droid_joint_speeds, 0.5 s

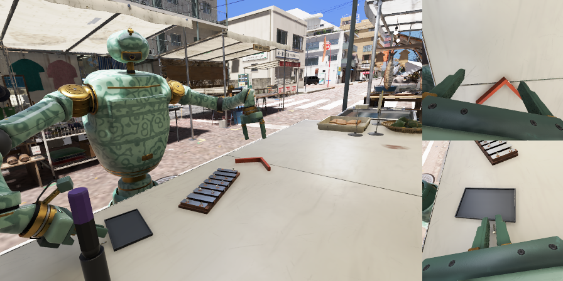R joints 68 63 -67 65 159 -95 104, 527 -376 41, 3 76 -65, 100 1 6, 13. L joints 49 67 -29 109 107 -114 -34, 504 412 103, 21 0 -98, 96 -18 20, 105. Torso joints 224. Base. Camera 1049 -530 374, -65 72 -25, 75 66 -5

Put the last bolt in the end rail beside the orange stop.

[-0.09, -0.07, 0.13, -0.17, 0.00, -0.11, 0.10, 0.88, 0.00, 0.00, 0.00, 0.00, 0.00, 0.00, 0.00, 0.05, 0.000, 0.000, 0.000, 0.000]
